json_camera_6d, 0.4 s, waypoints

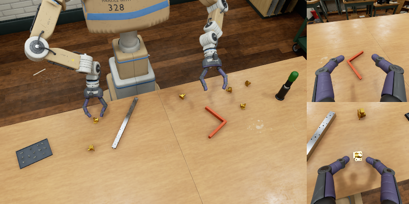R -291 62 1306, 1 95 33, -100 2 -4, 42, tips 0 -30 146, 0 28 147. L 288 -70 1220, 9 99 -14, -99 8 -7, 70, tips 0 44 146, 0 -43 147. Base. Camera 1131, 1 -59 -81
{"right": {"position": [-0.291, 0.062, 1.306], "rotation": [0.045, 0.325, -0.945, -0.999, 0.022, -0.040], "gripper": 0.042, "thumb": [0.000, -0.030, 0.146], "index": [0.000, 0.028, 0.147]}, "left": {"position": [0.288, -0.070, 1.220], "rotation": [0.056, -0.143, -0.988, -0.994, 0.084, -0.068], "gripper": 0.070, "thumb": [0.000, 0.044, 0.146], "index": [0.000, -0.043, 0.147]}, "base": [0.000, 0.000, 0.000]}

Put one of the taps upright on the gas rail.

{"right": {"position": [-0.288, 0.086, 1.312], "rotation": [0.094, 0.322, -0.942, -0.994, 0.082, -0.071], "gripper": 0.041, "thumb": [0.000, -0.030, 0.146], "index": [0.000, 0.028, 0.147]}, "left": {"position": [0.288, -0.070, 1.220], "rotation": [0.055, -0.143, -0.988, -0.994, 0.084, -0.068], "gripper": 0.070, "thumb": [0.000, 0.044, 0.146], "index": [0.000, -0.043, 0.147]}, "base": [0.000, 0.000, 0.000]}
